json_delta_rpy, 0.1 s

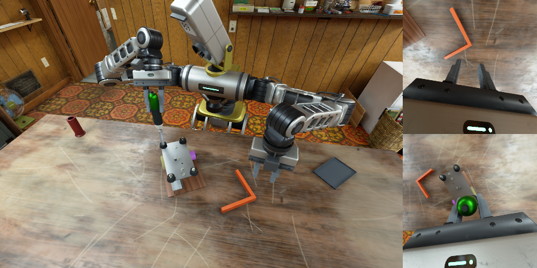R 397 -102 277, 41 15 -90, 35 -94 0, 31. L 460 280 171, 0 0 -100, 0 100 0, 39. Base. Camera 822 219 635, -69 -26 -68, -34 94 -1

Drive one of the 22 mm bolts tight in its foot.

{"right": {"grip": 0.00}}
